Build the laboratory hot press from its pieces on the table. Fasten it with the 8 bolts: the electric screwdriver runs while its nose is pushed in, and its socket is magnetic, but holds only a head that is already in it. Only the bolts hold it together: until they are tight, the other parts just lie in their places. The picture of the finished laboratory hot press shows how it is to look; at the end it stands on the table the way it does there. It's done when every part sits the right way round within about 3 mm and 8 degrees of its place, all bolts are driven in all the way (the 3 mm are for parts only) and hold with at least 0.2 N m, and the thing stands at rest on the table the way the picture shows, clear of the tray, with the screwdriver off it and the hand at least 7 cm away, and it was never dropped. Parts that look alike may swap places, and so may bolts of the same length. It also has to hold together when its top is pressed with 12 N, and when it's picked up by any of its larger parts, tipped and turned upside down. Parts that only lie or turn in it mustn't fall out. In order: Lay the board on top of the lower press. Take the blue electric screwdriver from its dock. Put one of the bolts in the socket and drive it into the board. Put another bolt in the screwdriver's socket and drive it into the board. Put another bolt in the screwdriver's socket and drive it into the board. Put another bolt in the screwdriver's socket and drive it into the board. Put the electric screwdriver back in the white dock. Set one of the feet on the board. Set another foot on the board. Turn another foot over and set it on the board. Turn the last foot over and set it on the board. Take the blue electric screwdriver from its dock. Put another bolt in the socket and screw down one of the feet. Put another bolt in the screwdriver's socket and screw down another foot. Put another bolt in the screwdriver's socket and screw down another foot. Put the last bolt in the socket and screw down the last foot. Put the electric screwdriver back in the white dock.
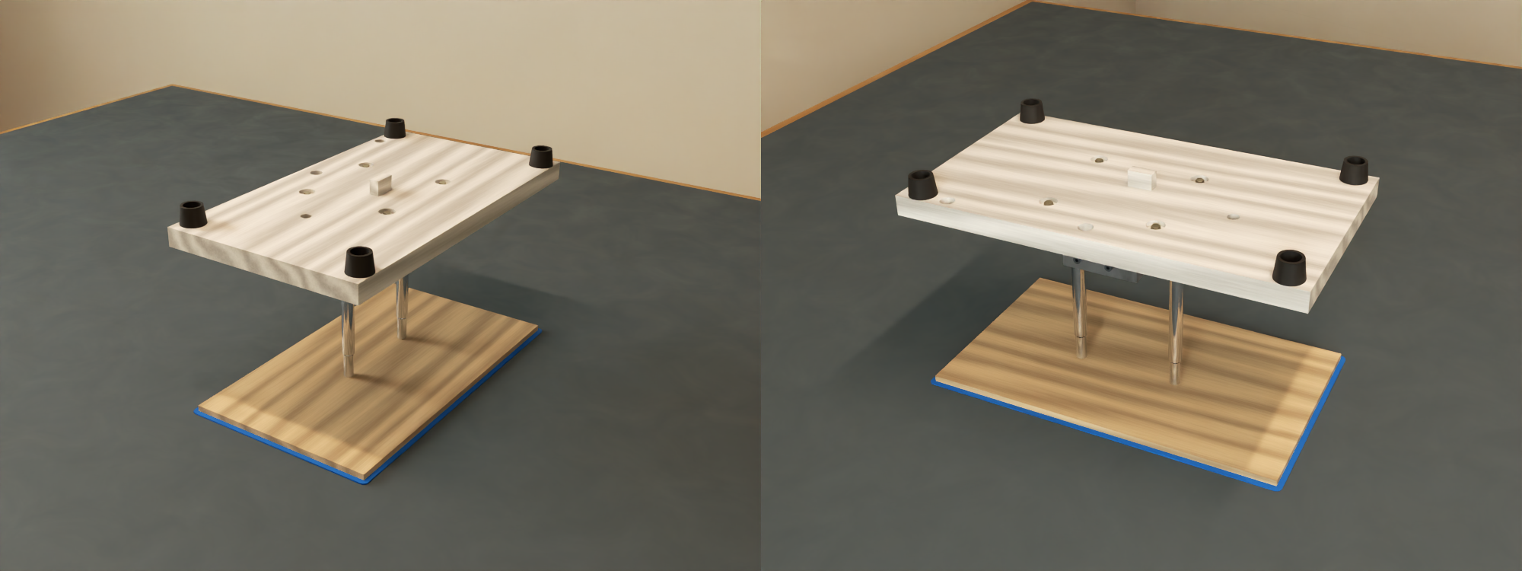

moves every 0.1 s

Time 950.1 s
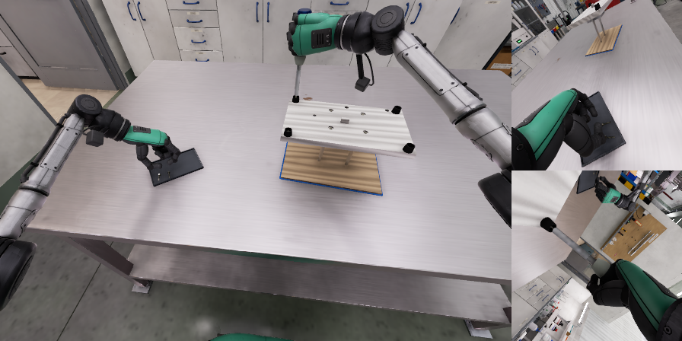C549 R523548403479511597404517477000t535564603i520539566m505537567r491533561l478532559e580553285 L433615356510598484409503458004t518467607i518439608m506457574r490459566l479461560e403577274 E507539

R499502500
R500502499
R500502499
hold
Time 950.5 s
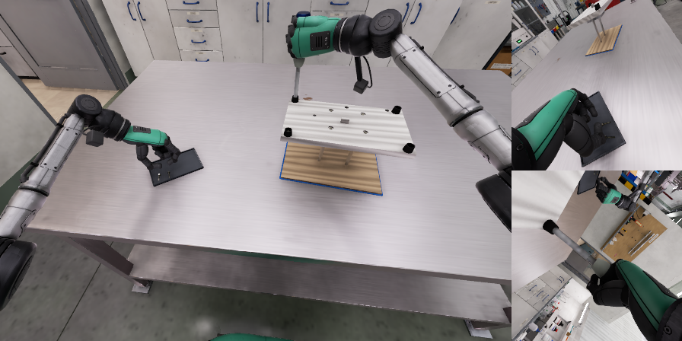C549 R522549403479511597404517477000t535564603i520539566m505537567r491533561l478532559e580554285 L433615356510598484409503458004t518467607i518439608m506457574r490459566l479461560e403577274 E507539

hold
R500500500
hold
R500501499l500510488
hold
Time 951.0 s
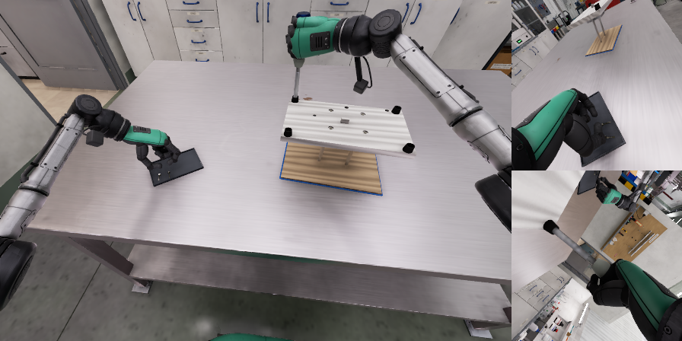C549 R522549403479511597404517477000t535564603i520539566m505537567r491533561l478532559e580554285 L433615356510598484409503458004t518467607i518439608m506457574r490459566l479461560e403577274 E507539

R500499500
R500499500
hold
hold
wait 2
